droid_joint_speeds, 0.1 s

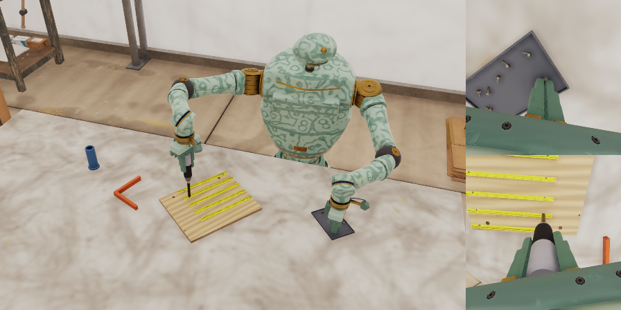R joints 119 55 -92 79 -127 123 -81, 594 -388 171, 0 0 -100, 89 -46 0, 30. L joints 85 22 -62 68 107 -125 -19, 646 172 20, 0 1 -100, 98 -20 0, 2. Torso joints 173. Base. Camera 1832 58 1240, -77 -17 -61, -22 98 0

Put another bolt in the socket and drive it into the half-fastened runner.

[-0.04, 0.03, 0.01, 0.04, 0.01, -0.04, 0.04, 0.81, 0.29, 0.02, -0.09, 0.06, 0.47, -0.28, 0.46, 1.00, 0.000, 0.000, 0.000, 0.00]
